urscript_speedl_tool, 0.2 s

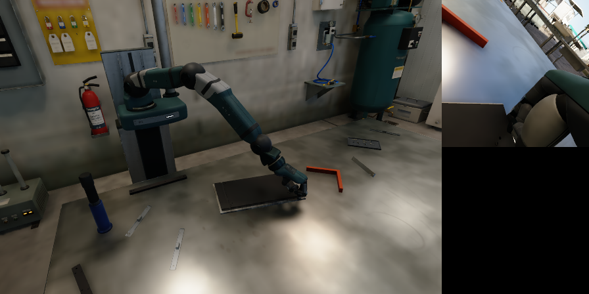R 251 583 689, 13 99 -8, 83 -15 -54, 0, tips 21 44 80, 16 53 126, 6 44 74. Base. Camera 600, -2 47 88, 100 5 0

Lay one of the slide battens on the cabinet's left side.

speedl(in_tool([0.099, -0.090, -0.012, 0.01, 0.02, -0.12]), a=5)
rq_move(255)
set_thumb([0.000, 0.000, 0.000])
set_index([0.002, -0.007, -0.005])
set_middle([0.000, 0.000, 0.000])
set_base([0.000, 0.000, 0.00])
